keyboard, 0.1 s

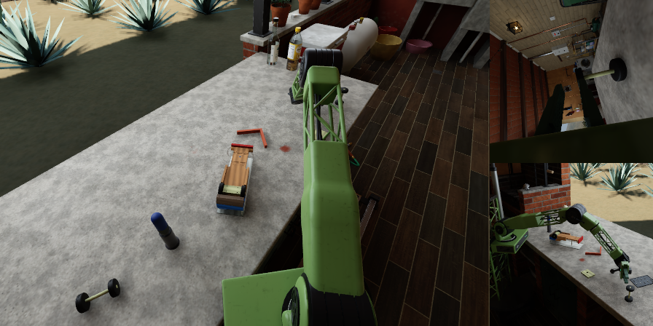R 526 634 1127, 97 1 22, -1 100 0, 26. Base. Head -8 48. Camera 740, 0 74 67, 100 0 0

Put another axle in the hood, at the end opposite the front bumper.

> f2
